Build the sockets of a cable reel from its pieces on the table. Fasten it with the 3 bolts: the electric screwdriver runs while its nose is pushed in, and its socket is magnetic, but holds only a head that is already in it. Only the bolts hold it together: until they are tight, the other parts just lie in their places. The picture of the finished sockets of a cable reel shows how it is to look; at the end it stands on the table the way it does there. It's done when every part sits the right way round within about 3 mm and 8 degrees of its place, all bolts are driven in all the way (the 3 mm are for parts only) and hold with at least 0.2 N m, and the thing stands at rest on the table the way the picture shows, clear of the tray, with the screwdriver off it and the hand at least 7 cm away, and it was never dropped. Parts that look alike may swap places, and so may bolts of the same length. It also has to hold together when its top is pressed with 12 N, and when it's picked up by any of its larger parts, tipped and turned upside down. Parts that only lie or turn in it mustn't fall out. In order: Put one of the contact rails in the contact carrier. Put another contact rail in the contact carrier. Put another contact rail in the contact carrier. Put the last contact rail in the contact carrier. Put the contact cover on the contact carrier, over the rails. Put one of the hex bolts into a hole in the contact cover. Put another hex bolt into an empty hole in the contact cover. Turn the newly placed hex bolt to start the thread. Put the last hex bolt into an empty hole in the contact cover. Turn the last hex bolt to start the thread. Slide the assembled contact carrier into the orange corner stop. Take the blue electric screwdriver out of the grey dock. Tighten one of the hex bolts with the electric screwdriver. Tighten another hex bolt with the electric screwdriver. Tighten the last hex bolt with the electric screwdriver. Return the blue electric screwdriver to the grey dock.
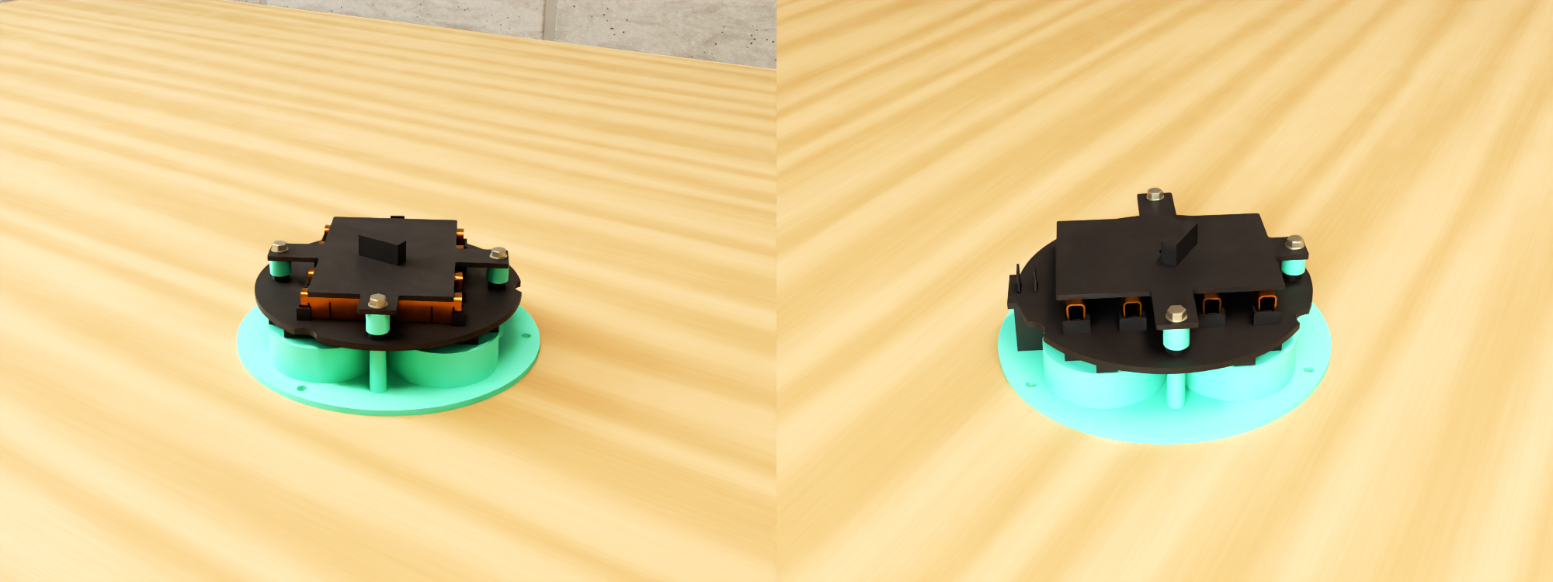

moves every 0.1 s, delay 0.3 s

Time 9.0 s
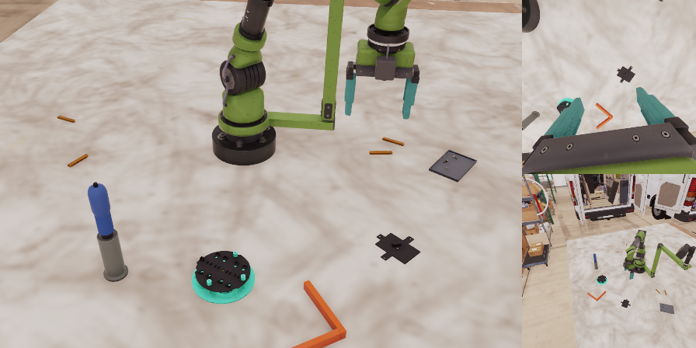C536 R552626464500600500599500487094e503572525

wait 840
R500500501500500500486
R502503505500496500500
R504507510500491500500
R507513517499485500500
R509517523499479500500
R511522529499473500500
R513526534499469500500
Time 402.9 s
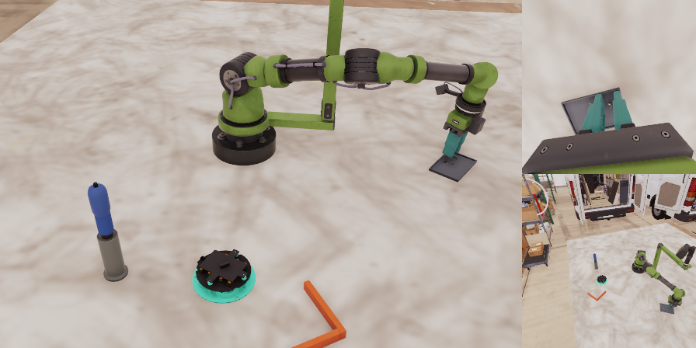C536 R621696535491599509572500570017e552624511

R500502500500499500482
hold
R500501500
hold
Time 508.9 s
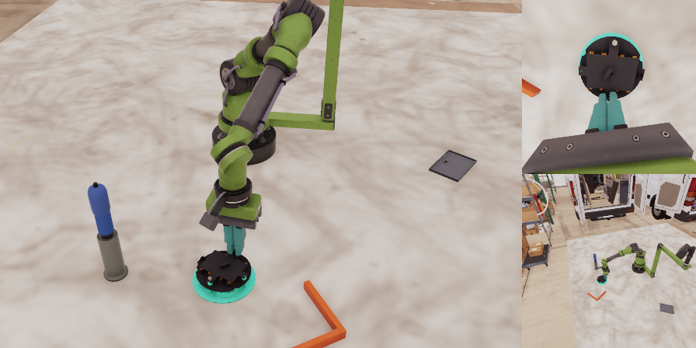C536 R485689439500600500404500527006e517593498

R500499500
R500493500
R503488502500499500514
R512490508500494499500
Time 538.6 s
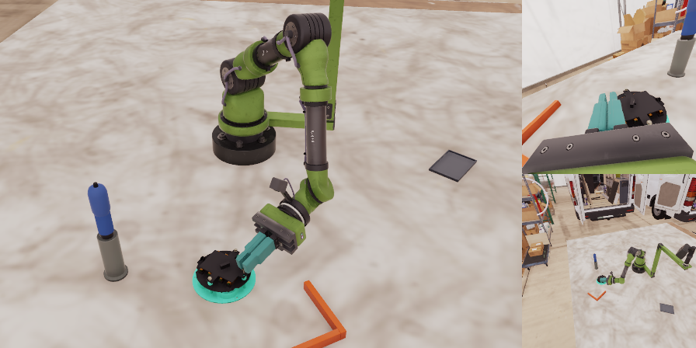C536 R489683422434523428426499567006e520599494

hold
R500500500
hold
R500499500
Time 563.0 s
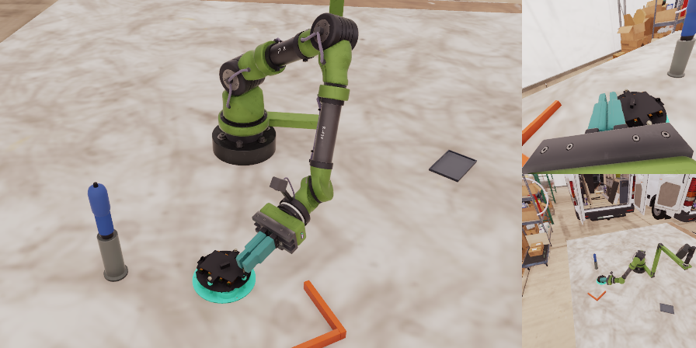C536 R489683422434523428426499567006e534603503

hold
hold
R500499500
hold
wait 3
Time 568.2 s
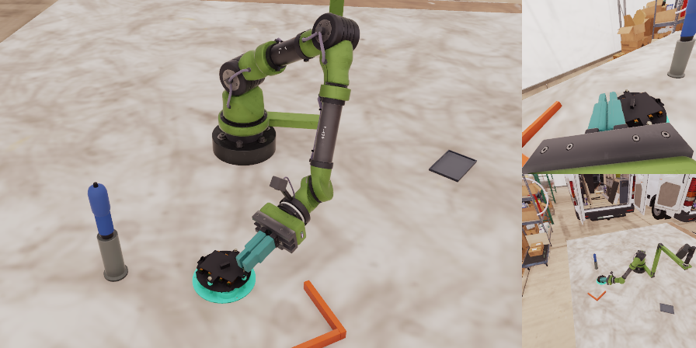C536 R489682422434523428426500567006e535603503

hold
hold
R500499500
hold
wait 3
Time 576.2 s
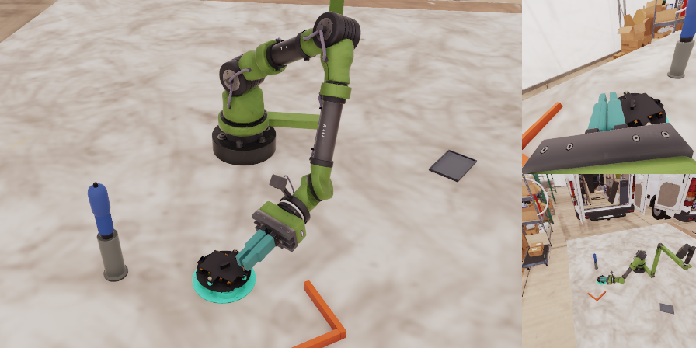C536 R489682422435523428426500567006e536603504

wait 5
R500501500
hold
R500500500
hold
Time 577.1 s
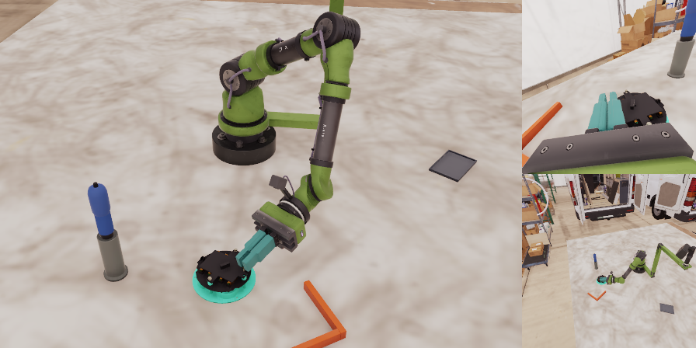C536 R489682422435523428426500567006e536603504

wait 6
R500499500
hold
hold
hold
R500499500
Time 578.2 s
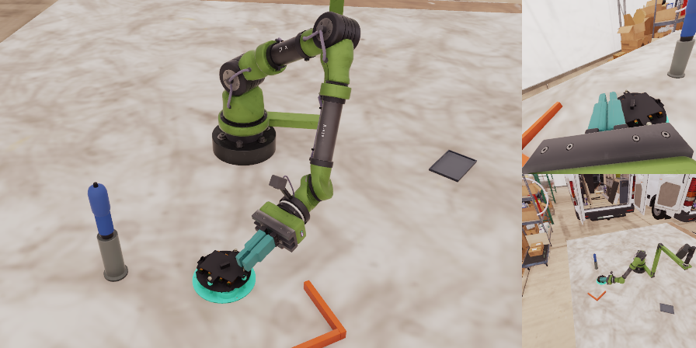C536 R489682422435523428426500567006e536603504

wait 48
R500501500
R500502500
R500503500
R500503500
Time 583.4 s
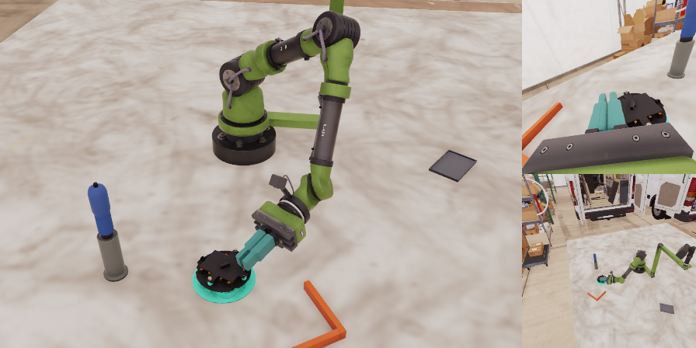C536 R489681422435523428426500567006e536602504

R500503500
R500503500
R500503500
R500502500
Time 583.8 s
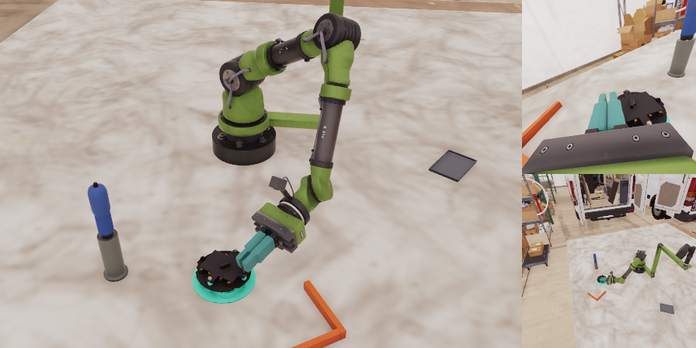C536 R489683422435523428426500567006e536603504

hold
hold
hold
hold
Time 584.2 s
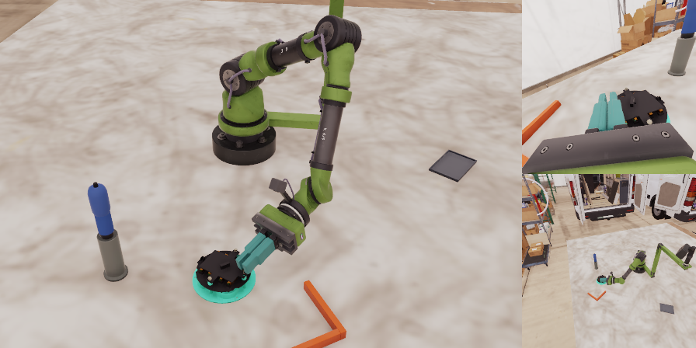C536 R489684422435523428426500567006e536604503

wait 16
R500501500500500501500
hold
R500501500
R500502500
hold
R500502500
hold
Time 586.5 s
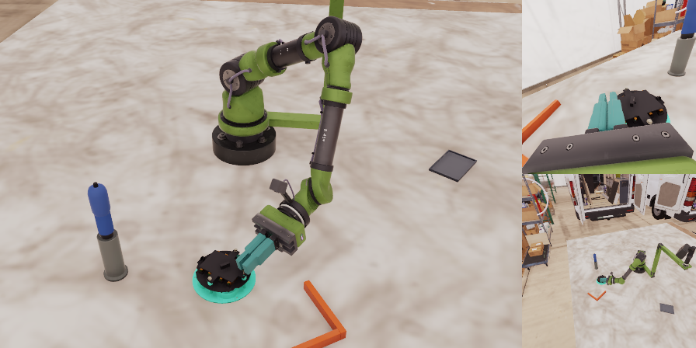C536 R489684422434523428426500567006e537605503

hold
hold
R500501500
hold
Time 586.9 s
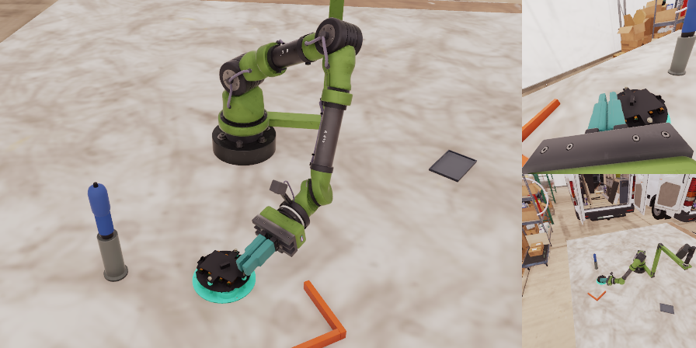C536 R489685422434523428426500567006e537605503

R500501500
hold
R500501500
hold
R500501500
hold
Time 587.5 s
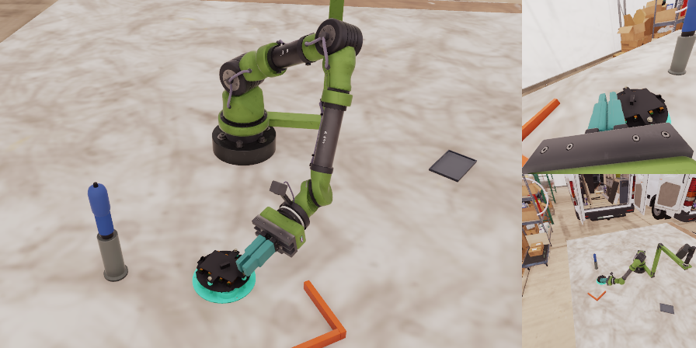C536 R489685422434523428426500567006e537606503

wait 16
R500501500
hold
hold
hold
R500501500
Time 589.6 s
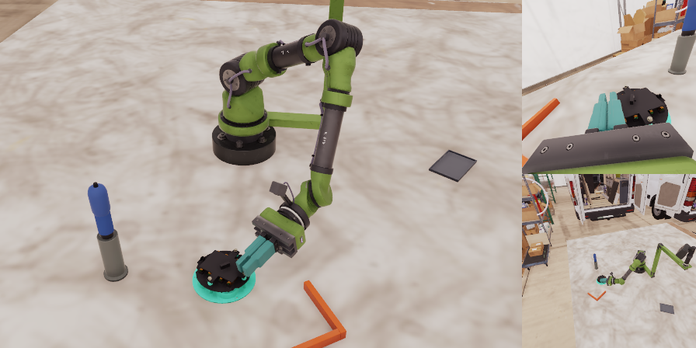C536 R489686422434523428426500567006e537606503

hold
hold
R500501500
hold
hold
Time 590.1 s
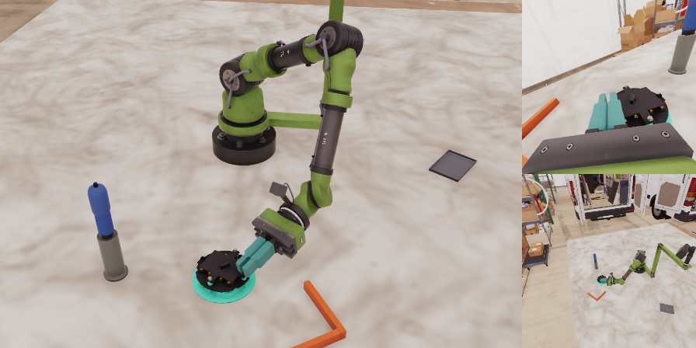C536 R489686422434523428426500567006e537606502

hold
hold
hold
hold
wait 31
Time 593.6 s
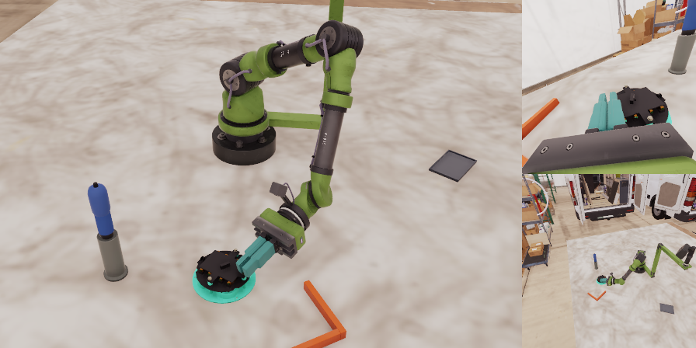C536 R489686422434523428426500567006e537606502

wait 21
R500501500500500500515
R500501500500500500510
hold
hold
R500498500
R500493500e494491501
R500488500503499498504e483480501
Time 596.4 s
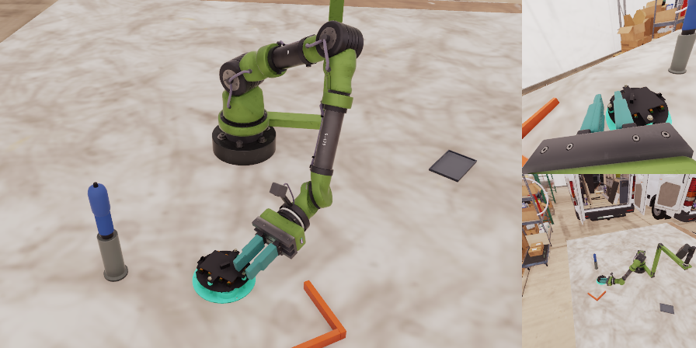C536 R489686422434523428426500567020e537607502

R500486500507498493500e470467502
R500488500512497489500
R500494501518497485500e456461508
R500498501521496483500
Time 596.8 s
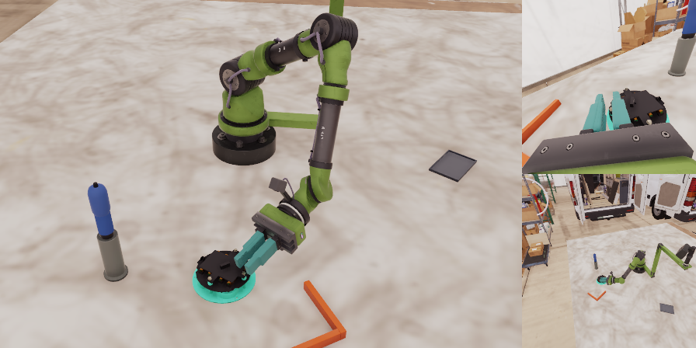C536 R489683422436526428425499567016e534603503

R500500501522495482500
R501500500523494482500
R501499500522495483500e450485498
R501499500521495485500
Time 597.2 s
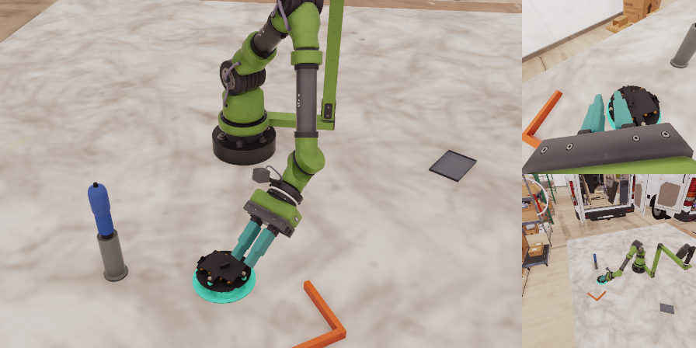C536 R489680422448557436422499563020e517587505

R500500501522495486500
R501501501523494485500
R501501501524494484500
R501501501524494485500
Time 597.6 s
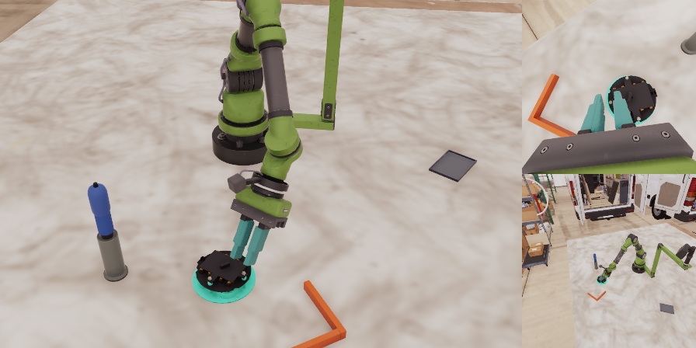C536 R489680422469584456418499557020e497580505

R501505501521495487500
R501512501517496489500
R501515501511497493500
R500514501
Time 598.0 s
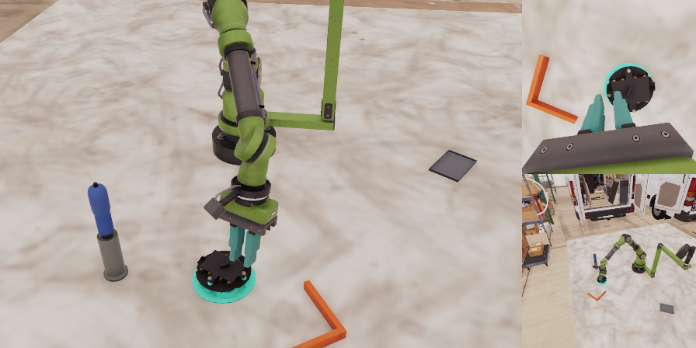C536 R489680422489598483414499551020e482584498

R500510500
hold
hold
hold
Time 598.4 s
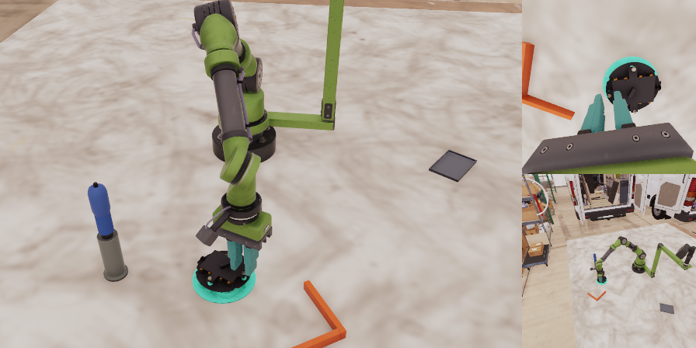C536 R490686423500600499412501547020e477592491

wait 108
R500501500501500500496
R500502500
R500504500502500499500
R500504500502500499506
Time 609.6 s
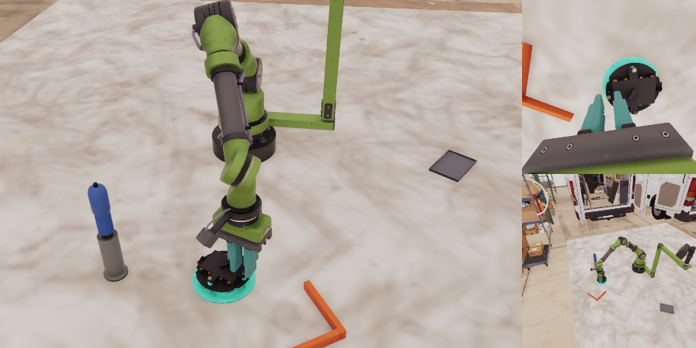C536 R490686423500600499412500547020e477592491

R500503500502500499500
R500503500
R500503500500500500484
hold
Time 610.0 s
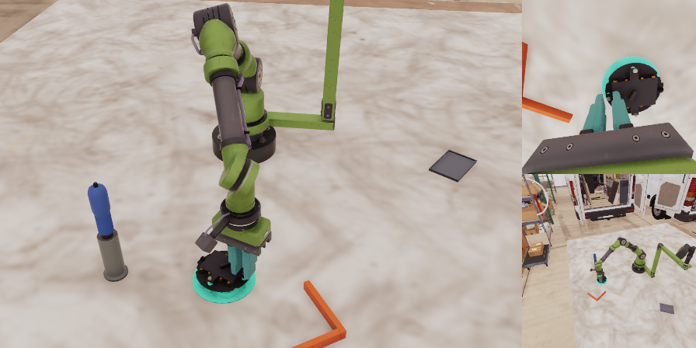C536 R490688423501600502412500547016e477594489

hold
hold
hold
hold
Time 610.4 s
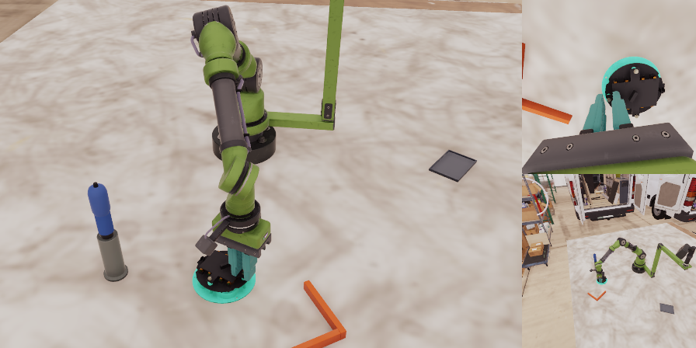C536 R490689423501600502412500547016e477594489

hold
hold
hold
hold
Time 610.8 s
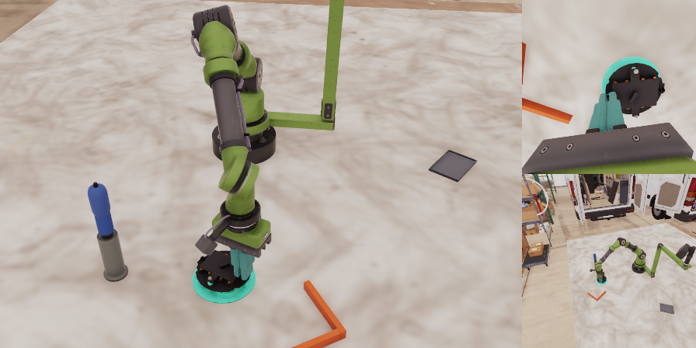C536 R490689423501600502412500547004e477594489

hold
Re495502499
hold
R500501500499500501500
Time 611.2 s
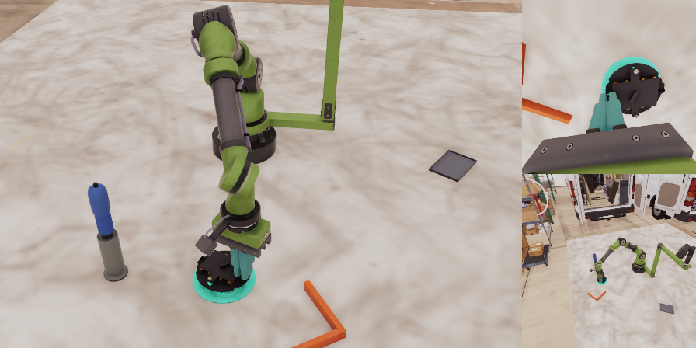C536 R490689423501600502412500547004e477594489

R501502500497504502500
R501502500498519501500
R500502500499535500500
R500502500500544500500
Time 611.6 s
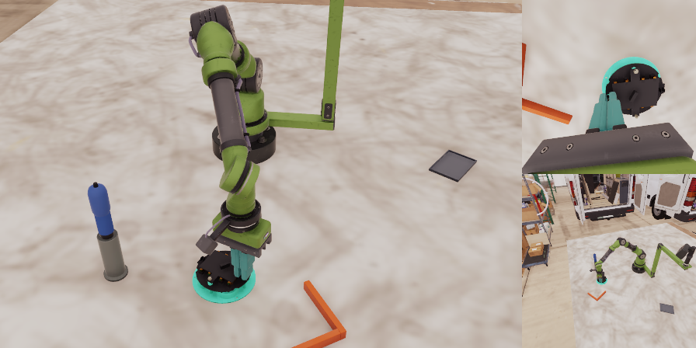C536 R490689423501600502412500547004e476594489

R501502500500546500500
R501502500500547500500
R501502500500547500500
R501502500500548500500
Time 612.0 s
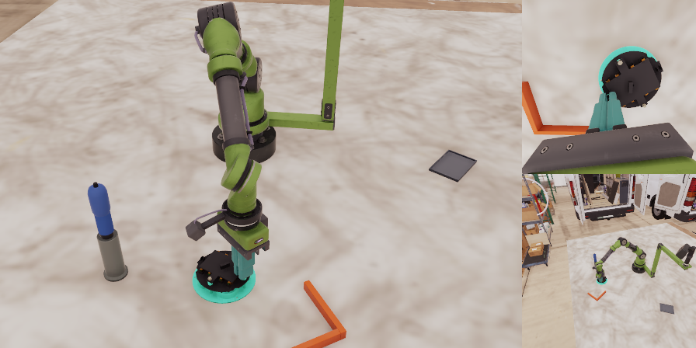C536 R490689423500600500447500585004e479593490

R501502500500548500500
R501502500500547500500
R501502500500547500500
R501502500500548500500
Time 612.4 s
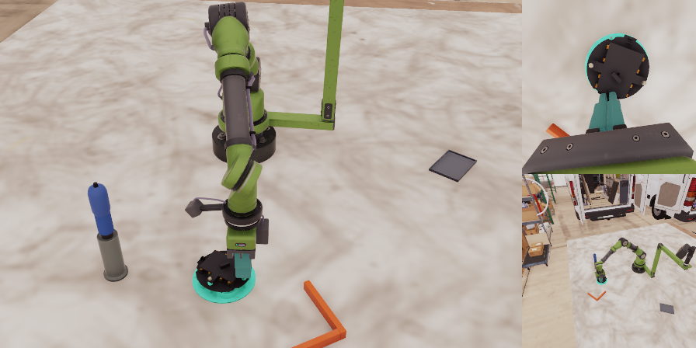C536 R490689423499600500513500599004e483592490

R501502500500548500500
R501502500499547500500
R501502499499547500500
R500502499500547499500
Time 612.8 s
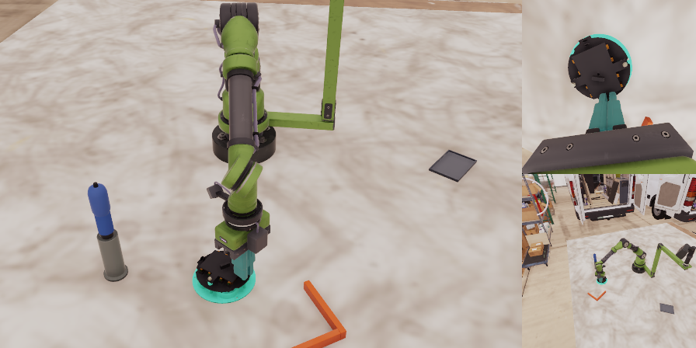C536 R490689423499600500573501568004e488592490

R500502499500547499500
R500502499500548500500
R500502499500548501500
R500502499499547501500
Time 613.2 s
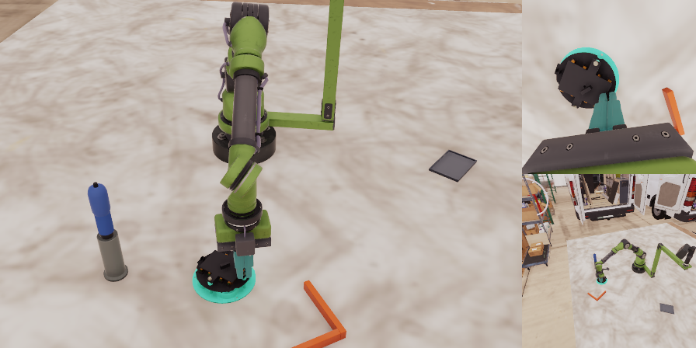C536 R490689423500600501599500515004e492592490

R500502499499547500500
R500502499499548500500
R500502500500548500500
R500502500500547500500
